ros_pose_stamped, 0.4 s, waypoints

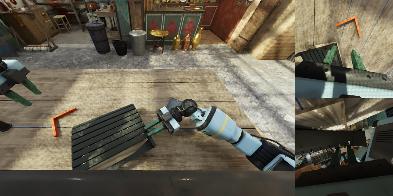R 360 -6 115, -45 87 -19, -89 -46 0, 19. L 434 438 256, 0 0 -100, 100 6 0, 46. Base. Head 0 50. Camera 194 0 538, 64 0 -77, 0 -100 0
right_pose: {position: {x: 0.3596, y: -0.0057, z: 0.1152}, orientation: {x: -0.659, y: 0.401, z: 0.543, w: 0.331}}
right_gripper: {position: 0.0195}
left_pose: {position: {x: 0.4341, y: 0.4377, z: 0.2561}, orientation: {x: 0.685, y: 0.728, z: 0.001, w: 0.001}}
left_gripper: {position: 0.0457}
base: {forward: 0.0000, left: 0.0000, turn_left: 0.000}
head: {pan: 0.001, tilt: 0.874}

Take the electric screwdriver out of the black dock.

right_pose: {position: {x: 0.3576, y: -0.0067, z: 0.1151}, orientation: {x: -0.660, y: 0.400, z: 0.545, w: 0.329}}
right_gripper: {position: 0.0112}
left_pose: {position: {x: 0.4337, y: 0.4375, z: 0.2563}, orientation: {x: 0.685, y: 0.728, z: 0.001, w: 0.001}}
head: {pan: 0.000, tilt: 0.874}
